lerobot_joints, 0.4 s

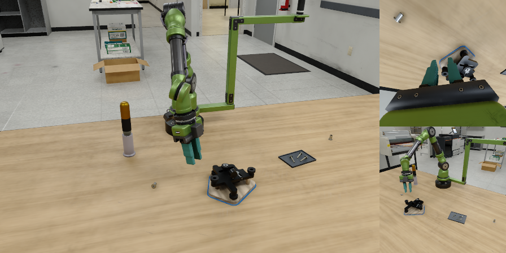R joints 30 19 18 114 -4 47 -72, 400 -60 862, 17 16 -97, -65 76 1, 26. Camera 1237 -277 1404, -87 21 -45, 24 97 0
{"j1.pos": 30.1, "j2.pos": 19.2, "j3.pos": 18.1, "j4.pos": 113.7, "j5.pos": -4.2, "j6.pos": 46.5, "j7.pos": -71.6, "grip.pos": 28}

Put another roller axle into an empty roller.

{"j1.pos": 24.6, "j2.pos": 20.7, "j3.pos": 8.3, "j4.pos": 111.5, "j5.pos": -9.3, "j6.pos": 47.3, "j7.pos": -47.3, "grip.pos": 28}
